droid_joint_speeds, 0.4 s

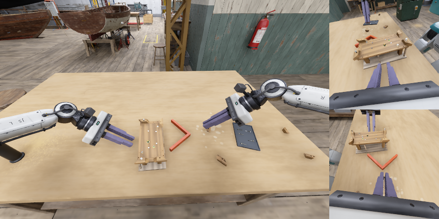R joints 95 63 -107 98 -55 53 -57, 487 -204 850, 11 62 -78, 97 -23 -5, 6. L joints 76 59 -97 95 -46 53 -83, 441 140 805, -7 -76 -64, -100 9 0, 20. Torso joints 289. Base. Camera 153 -3 1263, 73 -2 -68, -3 -100 0

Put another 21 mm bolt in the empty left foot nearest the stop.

[-0.48, -0.13, 0.36, -0.02, 0.57, -0.39, -0.52, 1.00, 0.01, 0.00, 0.00, 0.00, 0.00, 0.00, 0.01, 0.84, -0.003, 0.000, 0.000, 0.000]
